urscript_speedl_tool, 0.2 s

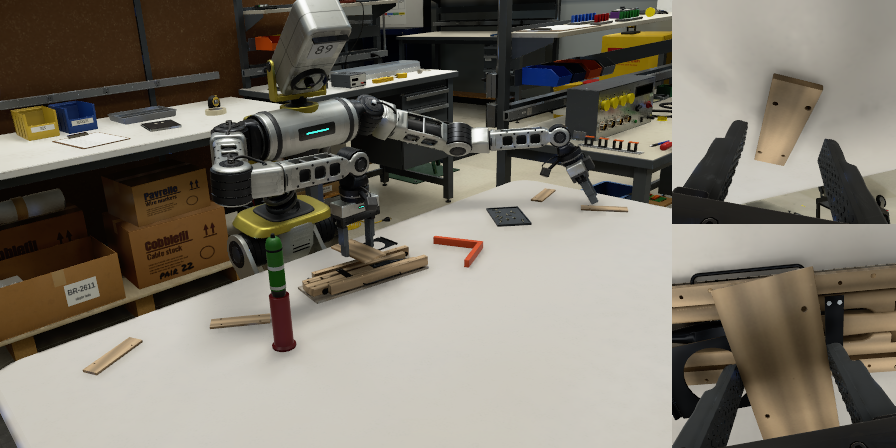R 15 556 1372, 0 100 2, -79 2 -61, 64. L 720 598 1760, 47 87 -16, 32 1 95, 55. Base. Camera 1398, -2 34 94, 100 7 0

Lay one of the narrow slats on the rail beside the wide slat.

speedl(in_tool([0.051, -0.090, 0.038, -0.08, 0.07, 0.47]), a=5) # right
rq_move(129) # right
speedl(in_tool([0.000, 0.000, 0.000, 0.00, 0.00, 0.00]), a=5) # left
rq_move(127) # left
set_base([0.000, 0.000, 0.00])
